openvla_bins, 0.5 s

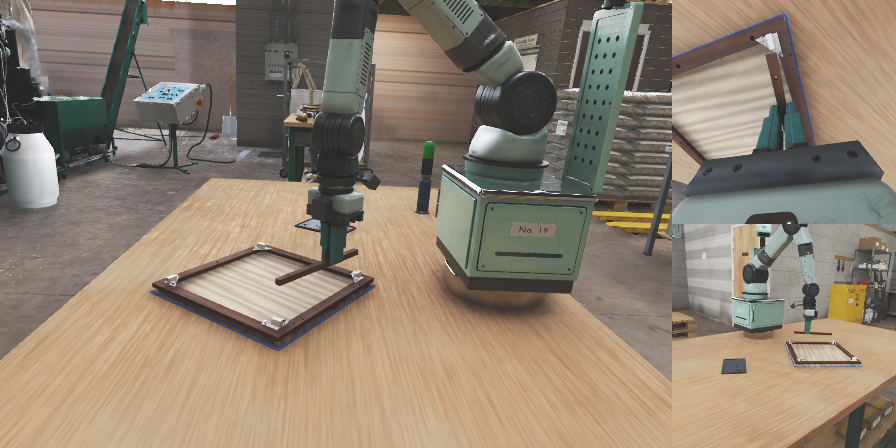R -7 58 855, -5 96 29, 76 22 -61, 10. Camera 396, 5 -96 -29

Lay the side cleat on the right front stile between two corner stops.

131 151 144 130 110 124 1
